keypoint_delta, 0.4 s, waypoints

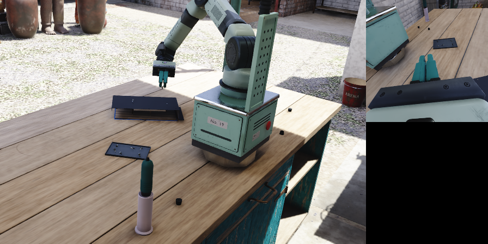R -38 540 1602, 1 34 -94, -100 -1 -2, 6. Camera 1478, 3 40 91, 100 -8 0

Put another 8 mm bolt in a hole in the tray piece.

R555559567401454499416455515
